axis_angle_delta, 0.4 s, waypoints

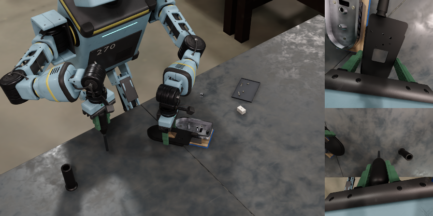R 518 -299 1042, 0 0 -100, 22 -98 0, 35. L 566 -47 863, 0 0 -100, 59 -81 0, 82. Base. Camera 1574 -733 2164, -61 40 -69, 58 81 -4

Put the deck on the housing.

right position: 0.0 0.0 0.1; rotation: 0.00 -0.16 0.99 0.5; gripper: 0.0
left position: 0.0 -0.1 0.1; rotation: -0.04 -0.14 0.99 0.4; gripper: 7.2
base: 0.1 6.1 0.0
